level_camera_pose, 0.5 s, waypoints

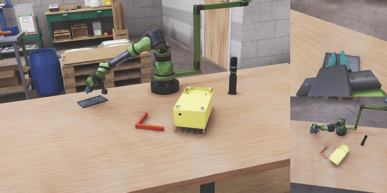R -356 538 1466, -56 68 48, 64 -1 77, 14. Camera 604, -3 38 93, 100 7 0
R411635616444568548564499577014

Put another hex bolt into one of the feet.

R411646616444568548564499577014
